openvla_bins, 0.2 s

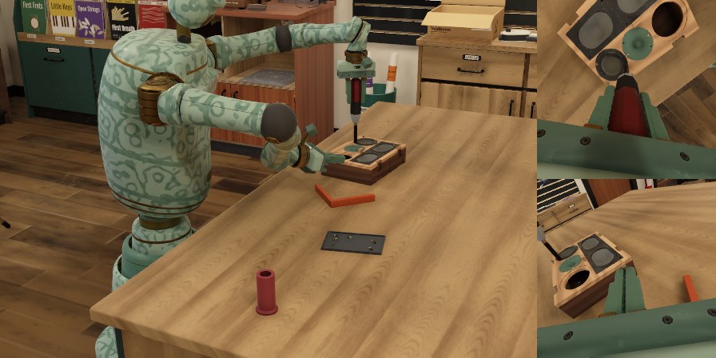R 201 -57 2120, 86 6 51, 45 39 -81, 2. L 270 -248 2323, 3 93 38, -100 5 -4, 31. Base. Camera 855, -3 -93 -38

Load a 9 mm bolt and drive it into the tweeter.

128 126 131 123 128 122 0 128 129 128 128 128 128 42 128 128 128
